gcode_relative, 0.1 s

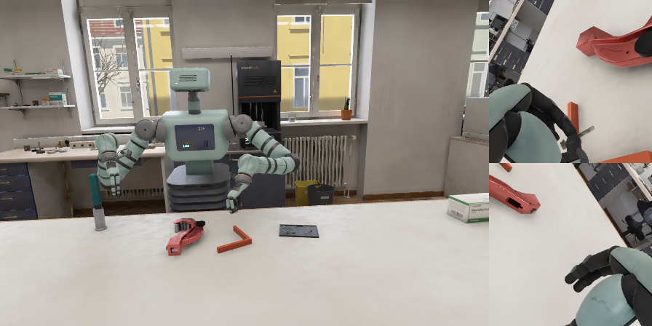R 405 -286 177, 0 0 -100, 94 35 0, 56, tips 13 5 104, 18 73 105, 3 74 105. L 490 178 87, 13 6 -99, -78 62 -7, 0, tips 15 -33 90, 16 -45 91, 6 -36 57. Base. Camera 1520 168 515, -97 5 -22, 6 100 -3

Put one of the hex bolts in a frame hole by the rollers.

T1 G91 G1 X0.0 Y0.0 Z0.0 A0.0 B0.0 C0.0 S55.6
T2 G91 G1 X-0.4 Y-8.3 Z0.4 A1.6 B-1.6 C-1.8 S0.0
